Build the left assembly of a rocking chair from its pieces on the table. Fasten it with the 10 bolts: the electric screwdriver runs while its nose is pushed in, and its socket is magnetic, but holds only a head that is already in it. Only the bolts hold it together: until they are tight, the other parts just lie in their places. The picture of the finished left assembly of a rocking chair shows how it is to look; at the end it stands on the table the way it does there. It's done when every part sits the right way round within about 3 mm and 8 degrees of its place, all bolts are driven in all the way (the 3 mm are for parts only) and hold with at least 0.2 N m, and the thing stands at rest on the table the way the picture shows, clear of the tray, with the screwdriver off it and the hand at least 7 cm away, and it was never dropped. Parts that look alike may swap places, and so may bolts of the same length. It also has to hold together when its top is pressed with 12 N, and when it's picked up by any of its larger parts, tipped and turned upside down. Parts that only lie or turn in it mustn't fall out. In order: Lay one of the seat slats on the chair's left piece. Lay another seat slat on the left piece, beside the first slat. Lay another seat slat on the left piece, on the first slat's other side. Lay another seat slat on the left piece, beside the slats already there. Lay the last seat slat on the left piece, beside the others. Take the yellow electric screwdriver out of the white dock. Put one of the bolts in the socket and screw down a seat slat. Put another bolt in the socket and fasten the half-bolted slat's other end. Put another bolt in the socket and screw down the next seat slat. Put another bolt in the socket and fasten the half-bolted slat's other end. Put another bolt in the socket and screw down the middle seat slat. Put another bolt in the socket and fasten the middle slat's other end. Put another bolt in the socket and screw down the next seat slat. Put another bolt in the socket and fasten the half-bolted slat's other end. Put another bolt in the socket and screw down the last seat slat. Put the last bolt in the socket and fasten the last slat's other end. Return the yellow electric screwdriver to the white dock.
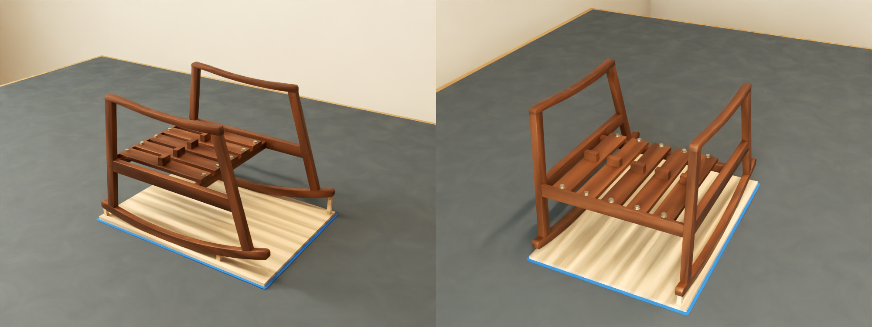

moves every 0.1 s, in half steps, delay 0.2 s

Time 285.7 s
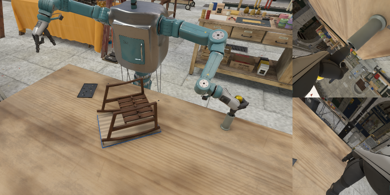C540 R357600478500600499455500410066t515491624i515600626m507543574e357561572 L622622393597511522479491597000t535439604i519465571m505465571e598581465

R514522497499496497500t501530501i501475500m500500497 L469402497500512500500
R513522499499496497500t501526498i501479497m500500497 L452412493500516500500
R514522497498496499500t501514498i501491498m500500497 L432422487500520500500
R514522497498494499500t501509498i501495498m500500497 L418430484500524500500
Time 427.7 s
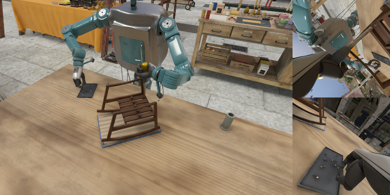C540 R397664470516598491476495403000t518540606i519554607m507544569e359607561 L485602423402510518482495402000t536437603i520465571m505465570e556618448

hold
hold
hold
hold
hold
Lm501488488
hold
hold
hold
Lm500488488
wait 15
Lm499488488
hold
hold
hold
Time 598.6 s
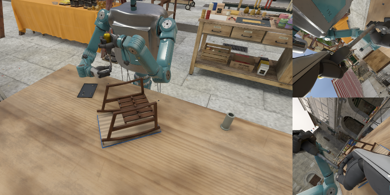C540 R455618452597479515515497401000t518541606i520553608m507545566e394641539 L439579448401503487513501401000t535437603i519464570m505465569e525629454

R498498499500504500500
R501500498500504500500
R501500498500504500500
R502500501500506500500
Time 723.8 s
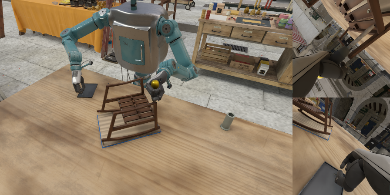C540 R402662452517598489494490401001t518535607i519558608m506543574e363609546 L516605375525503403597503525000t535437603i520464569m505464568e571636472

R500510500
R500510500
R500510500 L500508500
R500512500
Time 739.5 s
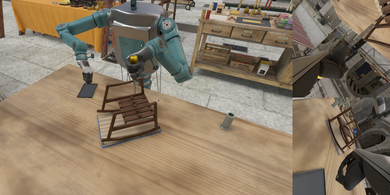C540 R413644452477593470567492426000t518540606i519553608m506545565e361596539 L490580382512502401599503512000t535437603i520464569m506464568e554627453

R509488503484472515500 L461484535500510500500
R507488503484472513500 L463486537502512501500
R507488503484472513500 L464488538502510501500
R509488503483472511500 L468490541500508500500
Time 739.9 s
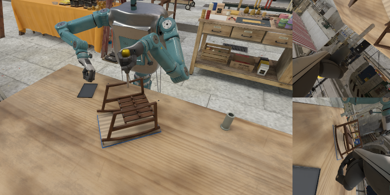C540 R414641452475586455581493442000t518540606i519553608m506545565e360595541 L482576389505502400600503505000t535437603i520464569m506464568e550625451

R509490503481472510500 L469492544500508500500
R509488503481470510500 L469494548502508501500
R509488503481470510500 L472494547
R507488503480472508500 L472496547500504500500
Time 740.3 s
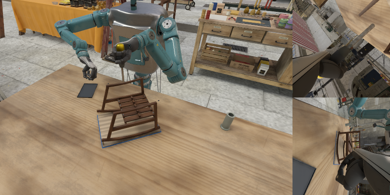C540 R416638452480577439592494462000t518540606i519553608m506545565e358593544 L475575398499502400600503499000t535437603i520464569m506464568e545626450

R507490503481472506500 L471496549500504500500
R509488503481470506500 L471498549
R512488502479470505500e496462500 L473498550502502501500
R512488502479472505500t501502499e496466499 L473498550
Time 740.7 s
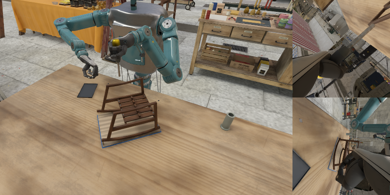C540 R419635452491566426598495483000t518540606i519553608m506545565e357589546 L469574409496502400600503496000t535437603i520464569m506464568e538626450

R511488500480474503500e499492504 L476498547m499489489
R511490500480474501500 L477500545e459504508
R513490500480474501500 L477500545
R516490502481472499500 L474504546
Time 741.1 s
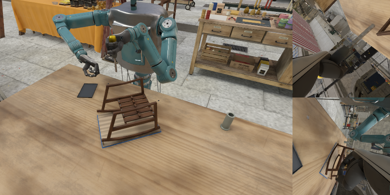C540 R422632452505554416600496503000t518540606i519553608m506545565e357588547 L463574419496502400600503496000t535437603i520464569m505465568e530627452

R521486501479470499500 L474502546m500489490
R526484499477470498500 L476502549
R533484497478472496500 L477500545m501489490e468486494
R544484497479474494500 L480502537e476480489
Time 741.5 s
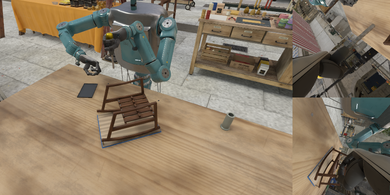C540 R427629452523541412597497524000t518540606i520553608m506545565e359601549 L458575429496502400600503496000t535437603i520464569m505465568e521627453

R559486496482480496500 L483504528
R581492496490488498500e516508457 L487508523
R593492496496494499500 L491510518
R591490497 L497512509
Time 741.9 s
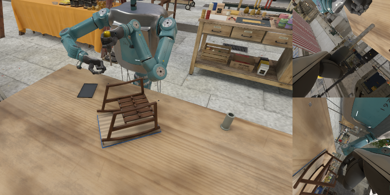C540 R440626451537530412592498539000t519540606i520553607m506545565e363607543 L454576435496502400600503496000t535437603i520464569m506465568e517625453

R568484500 L497510501
R538474501 L498508499
R513472500e497466484 L500506500
R502480501 L501504498
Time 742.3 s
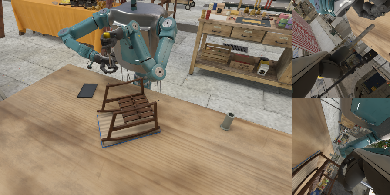C540 R454622450538530412592498539000t519540606i520553607m506545565e365602533 L454578436496502400600503496000t535437603i520464569m506465568e517627454

R500490500 L501502498
hold
hold
hold
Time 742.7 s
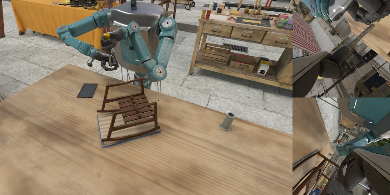C540 R454620450538530413592498539000t519540606i520553607m506545565e364599532 L454579436496502400600503496000t535437603i520464569m506465568e518627454

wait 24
R500500500497492501500
R498502499495484502500
R498502499495480502500
R498498499493480502500
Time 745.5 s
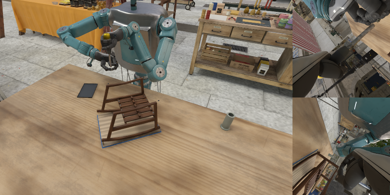C540 R454620450543529414590500545000t519540606i520553607m506545565e365603533 L454579436496502400600503496000t535437603i520464569m506465568e518627454

R498498499493480502500
R498498499493480502500
R499498497496480500500
R499498497499480502500
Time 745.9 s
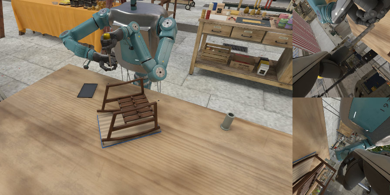C540 R454619450555525420582503557000t519540606i520553607m506545565e368608531 L454579436496502400600503496000t535437603i520464569m506465568e518627454

R500498500500480500500
R498498499500482500500
R499500497500482500500e518512479
R499498497500480500500e524518477
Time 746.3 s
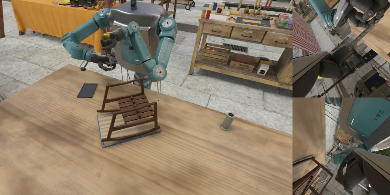C540 R455619451566525429573504569000t519540606i520553607m506545565e371609528 L454579436496502400600503496000t535437603i520464569m506465568e518627454

R501500498502480501500e528518476
R499500497500480500500
R498500499500480500500e524508475
R498498499500482500500
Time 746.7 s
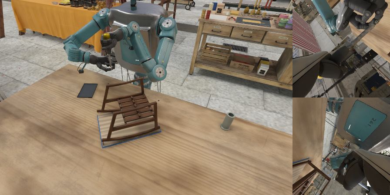C540 R455619450576525439562504579000t519540606i520553607m506545565e376612523 L454579436496502400600503496000t535437603i520464569m506465568e518627454

Re516506485 L500500500
R501498498499496502500
hold
hold
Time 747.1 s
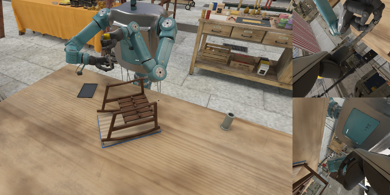C540 R455619451580525446555504584000t519540606i520553607m506545565e379613520 L454579436496502400600503496000t535437603i520464569m506465568e518627454

hold
R499500502
hold
hold
hold
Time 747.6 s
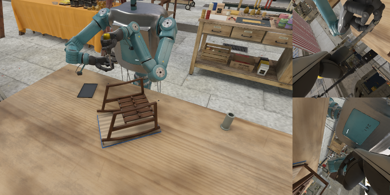C540 R454619451580525446555504584000t519540606i520553607m506545565e379613520 L454579436496502400600503496000t535437603i520464569m506465568e518627454

hold
Lm500488491
hold
hold
hold
Lm500489490
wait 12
Lm500489489
hold
R500498500500498500500
R500496500499494497500
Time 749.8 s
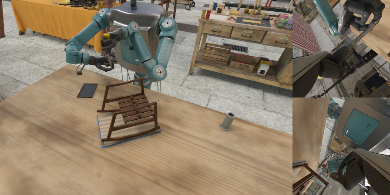C540 R454619451580525446555504584000t519540606i520553607m506545565e379613520 L454579436496502400600503496000t535437603i520464569m505465568e518627454

R500494500499492497500
R500496500498492499500
R500496500498494499500
R502496501500494500500e512506492
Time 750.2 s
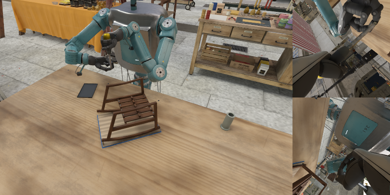C540 R454618451583524450551504586000t519540606i520553607m506545565e381613518 L454579436496502400600503496000t535437603i520464569m505465568e518627454

R500496500500498500500
R500498500500502500500
R498498499500504500500e500510506
R498498499500506500500
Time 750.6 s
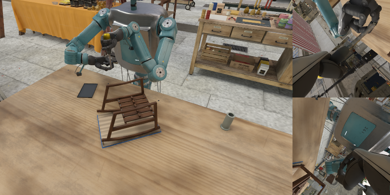C540 R455617451584524451549504587000t519540606i520553607m506545565e382614517 L454579436496502400600503496000t535437603i520464569m505465568e518627454

R503498499
R504498501500504500500
R503500503500504500500 Lm501489490
R501500503500506500500
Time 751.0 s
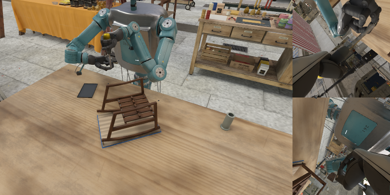C540 R455617451582524449552504585000t519540606i520553607m506545565e382615518 L454579436496502400600503496000t535437603i520464569m505465568e518627454

R499498502500506500500
hold
R497498501500504500500
R498498499500506500500
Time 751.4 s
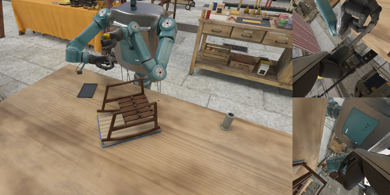C540 R455617451580524445555504583000t519540606i520553607m506545565e381616520 L454579436496502400600503496000t535437603i520464569m506465568e518627454

Lm500489490
R499500497500504500500
R501500498500506500500
R502498501
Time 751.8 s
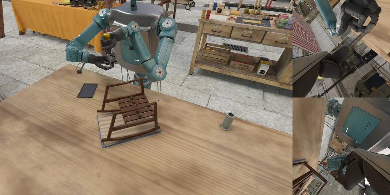C540 R454616450578524443558504581000t519540606i520553607m506545565e380616521 L454579436496502400600503496000t535437603i520464569m506465568e518627454

R503498503500504500500
R501498503500504500500
R499498502500506500500t499503499
hold
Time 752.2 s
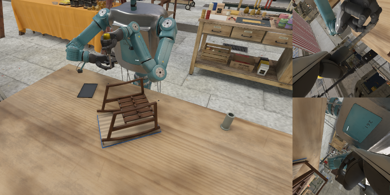C540 R455616451576524440561504579000t519540606i520553607m506545565e379617522 L454579436496502400600503496000t535437603i520464569m506464568e518627454

R500500500500502500500
R500504500
R500508500
R500512500 Lm500489490
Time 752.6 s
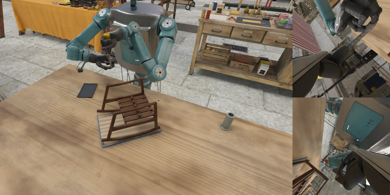C540 R454616450575524438563504578000t518540606i520553607m506545565e379617523 L454579436496502400600503496000t535437603i520464569m506465568e518627454

R500514500
R500514500
R500510500
R500506500i500497498
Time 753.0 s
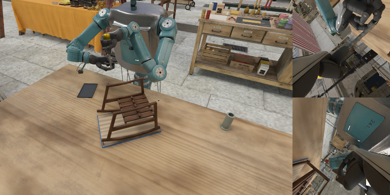C540 R454619450575524438563504578000t518540606i520553608m506545565e379618524 L454579436496502400600503496000t535437603i520464569m506465568e518627454

R500504500t500502499i500498500
R500500500
Ri500498499
Rt500503499
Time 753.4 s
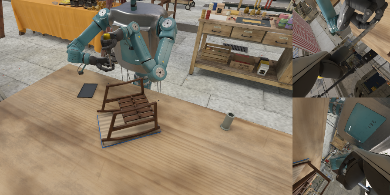C540 R454620450575524438562504578000t518541606i519552607m506545565e379619524 L454579436496502400600503496000t535437603i520464569m506465568e518627454

hold
hold
Li501490487
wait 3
Li502490487
hold
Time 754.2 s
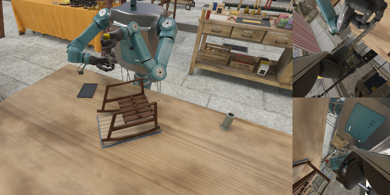C540 R454620450575524438562504578000t518542606i519552607m506545565e379619524 L454579436496502400600503496000t535437603i519464569m505464568e518627454

hold
hold
hold
hold
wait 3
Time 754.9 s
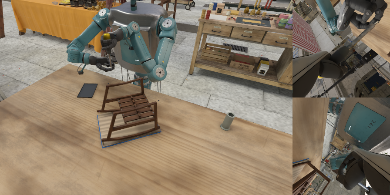C540 R454620450575524438562504578000t518542606i519552607m506545565e379619524 L454579436496502400600503496000t535437603i520464569m505464568e518627454

hold
hold
hold
hold
hold
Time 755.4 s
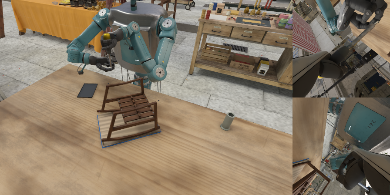C540 R454620450575524438562504578000t518542606i519552607m506545565e379619524 L454579436496502400600503496000t535437603i520464569m505464568e518627454

hold
hold
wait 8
R486498508502504501500 L501492496
R466496517503510503500 L504482489
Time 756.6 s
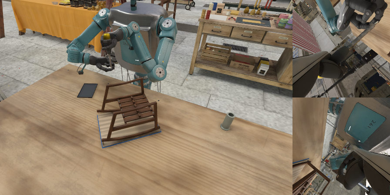C540 R454620450575524438562504578000t518542606i519552607m506545565e379619524 L454579436496502400600503496000t535437603i520464569m505464568e518627454

R442490525506520507500 L509476476
R425482530509532510500 L515474459502498501500
R415478532517548513500e430456589 L522474442
R413476532522560515500 L526474431500496500500
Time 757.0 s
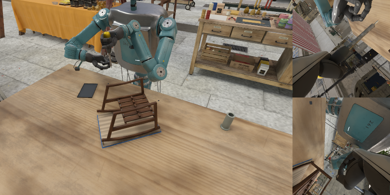C540 R443618455564530429573504568000t518542606i519552607m506545565e371617534 L456575431496502400600503496000t535437603i520464569m505464568e519625451

R419476529529568515500 L528478425500496500500
R426476526532574512500 L528482425500494500500i502490486
R435476520534576506500 L527488427500494500500
R442478517534576500500 L525492428500494500500
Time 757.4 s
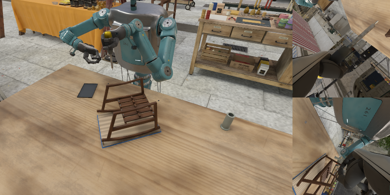C540 R424614460521550416596504527000t518542606i519552607m506545565e358602553 L461570416499502400600503499000t535437603i520464569m505464568e527622448

R446482514536578496500 L525496426500494500500
R446482512538582491500 L526498424500494500500
R445482511535584485500 L527504422501494498500
R443480509533586480500 L527512422501496498500
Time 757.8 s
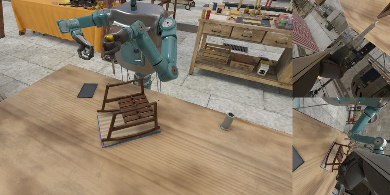C540 R410610464478570433596503471000t518542606i519552607m506545565e356592556 L467569400504501400600503504000t535437603i520464569m505464568e535620446

R441480508531586475500 L528520425500496500500
R437480509526584471500 L529528428
R433482509523584468500e500476487 L527538433
R428480510517584466500 L526546437
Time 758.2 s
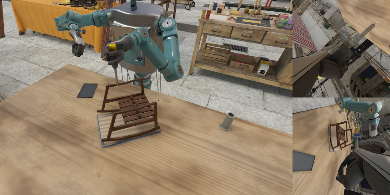C540 R397607468461587470562501421000t518542606i519552607m506545565e356587551 L473573384507501400600503507000t535437603i520464569m505464568e542620446

R421478511511584464500 L522554440
R413478517505582463500 L522558442
R405478520502578467500 L520558448
R402478523496568471500 L516560457
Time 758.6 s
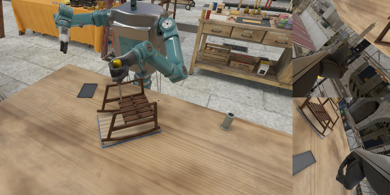C540 R381603471477597499505500400000t518542606i519552607m506545565e355584553 L478584370507501400600503507000t535437603i520464569m505464568e548623449

R406480523494556476500 L512556468
R419482523494542483500 L506550483
R435486519496528488500 L502540494
R454488515498518493500 L498526499
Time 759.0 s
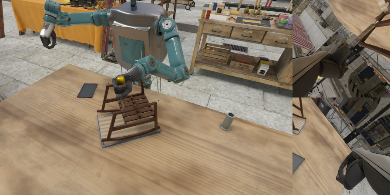C540 R362599476496600502464500407000t518542606i519552607m506545565e354583561 L480596363507501400600503507000t535437603i520464569m505464568e551626452

R471492508499512497500 L498516499502498501500
R483494504498506499500 L500510500
R492498504 L500506500
hold
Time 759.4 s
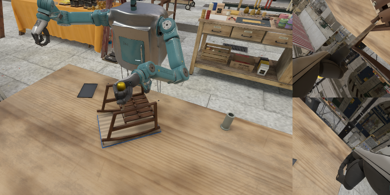C540 R355597478500600500455500411000t518542606i519552607m506545565e354582564 L480601363508501400600503508000t535437603i520464569m505464568e551628453

R500500500
hold
hold
hold
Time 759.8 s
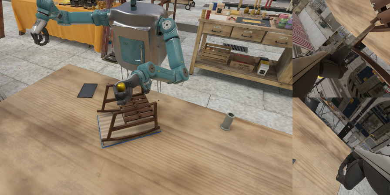C540 R355597478500600500455500411000t518542606i519552607m506545565e354582564 L480601363508501400600503508000t535437603i520464569m505464568e551629453

hold
hold
hold
hold
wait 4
